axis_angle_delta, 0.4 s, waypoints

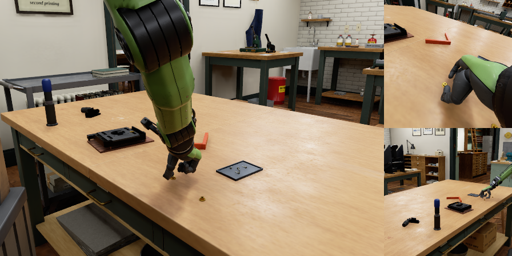R 333 -382 11, 27 26 -93, 69 -73 0, 13, tips 18 27 106, 18 67 108, 7 44 74, -10 40 66. Base. Camera -464 -261 389, 94 -20 -29, -21 -98 -1

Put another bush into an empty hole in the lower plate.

position: 0.5 0.5 -1.5; rotation: -0.38 -0.13 0.92 0.4; gripper: 1.3; thumb: 0.0 0.1 0.0; index: 0.0 0.0 0.0; middle: 0.0 0.0 0.0; ring: 0.0 0.0 0.0
base: 0.0 0.0 0.0
